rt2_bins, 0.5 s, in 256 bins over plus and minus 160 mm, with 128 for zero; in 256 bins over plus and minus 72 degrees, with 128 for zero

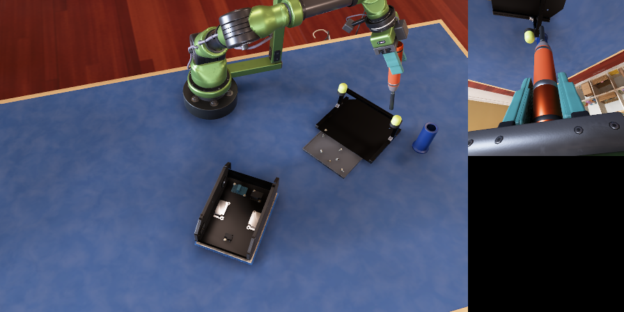R 248 438 277, 30 44 -84, -82 58 1, 35. Camera 962 -178 1086, -55 15 -82, 26 97 0

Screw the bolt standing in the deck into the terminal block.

0 118 50 104 119 133 128 255
